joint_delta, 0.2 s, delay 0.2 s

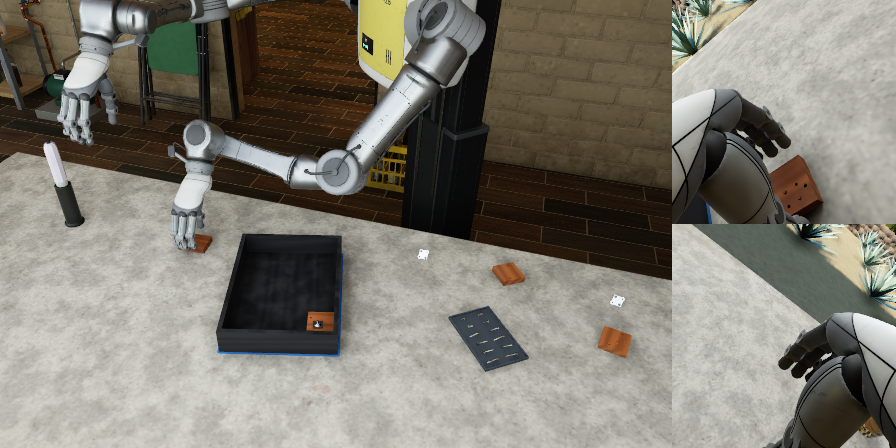R joints 82 26 -59 67 73 -63 11, 809 26 321, 0 0 -100, 71 71 0, 79, tips 11 4 134, 25 98 136, 6 99 136, -11 99 131. L joints 39 5 -44 74 -6 -103 96, 673 77 34, -1 0 -100, -63 -77 0, 69, tips 12 -8 134, 25 -94 135, 6 -94 135, -11 -95 131. Torso joints 753. Base. Camera 845 1207 863, -36 -72 -59, -90 44 0

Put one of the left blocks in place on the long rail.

R500500500500500500500501t499500500i500500500m500500500r500500500 L492498495482496523508469t501475497i499514499m500508499r500503500
